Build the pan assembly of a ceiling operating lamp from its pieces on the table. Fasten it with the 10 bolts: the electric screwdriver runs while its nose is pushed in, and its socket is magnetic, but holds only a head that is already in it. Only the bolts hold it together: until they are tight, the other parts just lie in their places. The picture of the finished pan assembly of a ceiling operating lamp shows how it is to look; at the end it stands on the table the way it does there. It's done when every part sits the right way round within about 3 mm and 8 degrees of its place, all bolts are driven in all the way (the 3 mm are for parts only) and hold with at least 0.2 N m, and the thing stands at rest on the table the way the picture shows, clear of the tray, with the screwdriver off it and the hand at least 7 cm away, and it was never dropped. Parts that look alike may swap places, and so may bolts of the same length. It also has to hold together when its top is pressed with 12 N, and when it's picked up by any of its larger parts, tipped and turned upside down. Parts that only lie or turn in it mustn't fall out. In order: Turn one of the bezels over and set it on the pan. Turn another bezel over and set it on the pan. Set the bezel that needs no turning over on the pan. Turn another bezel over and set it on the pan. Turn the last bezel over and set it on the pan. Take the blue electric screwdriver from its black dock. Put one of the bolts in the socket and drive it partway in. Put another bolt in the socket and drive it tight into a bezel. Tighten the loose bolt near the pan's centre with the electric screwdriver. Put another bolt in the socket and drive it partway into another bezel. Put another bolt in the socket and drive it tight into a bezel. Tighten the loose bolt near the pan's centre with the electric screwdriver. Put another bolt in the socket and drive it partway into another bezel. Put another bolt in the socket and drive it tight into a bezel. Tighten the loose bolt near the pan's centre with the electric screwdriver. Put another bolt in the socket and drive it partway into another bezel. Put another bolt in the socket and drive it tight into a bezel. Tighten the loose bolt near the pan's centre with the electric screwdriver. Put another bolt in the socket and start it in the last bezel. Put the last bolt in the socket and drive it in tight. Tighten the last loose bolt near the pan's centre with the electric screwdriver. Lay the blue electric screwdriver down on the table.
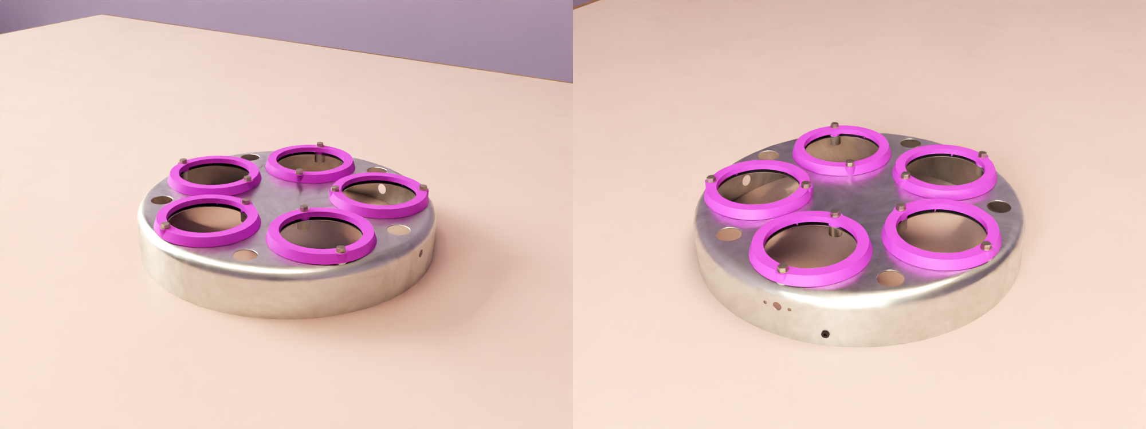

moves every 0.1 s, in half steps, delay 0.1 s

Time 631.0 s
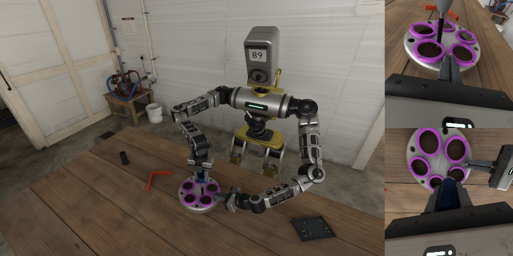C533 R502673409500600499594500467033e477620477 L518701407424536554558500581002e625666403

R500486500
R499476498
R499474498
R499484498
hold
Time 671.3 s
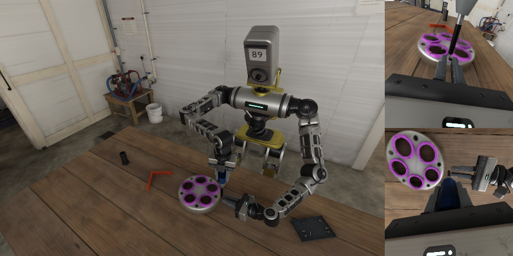C533 R523663399500600500594500467033e489615462 L529694395420518557558501582011e631667403

R443510559 L578492463456508474500
R432520568 L589502461440512463500e581428452
R436520566 L597512462430518455500
R450514552 L602514459429524451500
R467508534e478498539 L606514457431530450500
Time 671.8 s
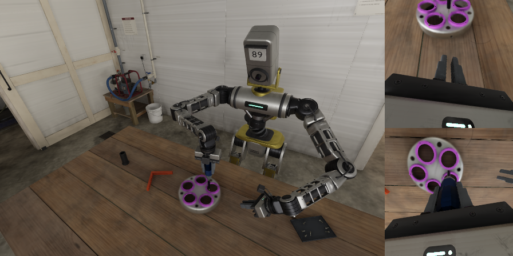C533 R508667415500600499594500467033e475618479 L552695385442570541572520567011e649649392

R484500515 L610514456435536452500
R494498506 L616512458442542455500
R498500501 L614508459453546461500
L608502460460552469500
L605502462470556476500
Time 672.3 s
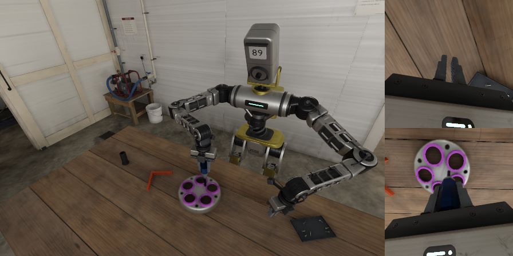C533 R506667417500600500594500467033e474617481 L582697374484598511596513523011e659636390

L603500464479558483500
L600498463487560487500
L597498462490562492500
L591510467493558493500
L581526473494550494500
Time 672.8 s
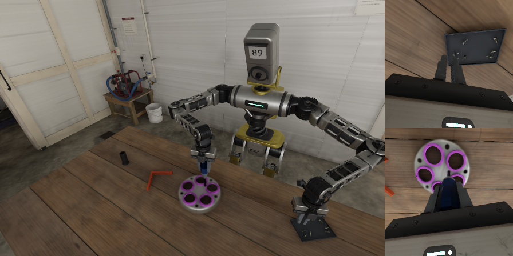C533 R506667417500600500594500467033e474617481 L608698364498600501595503468011e673629395

L551536483497532495500
L521536491
L503524498
L502508499500500500500
hold
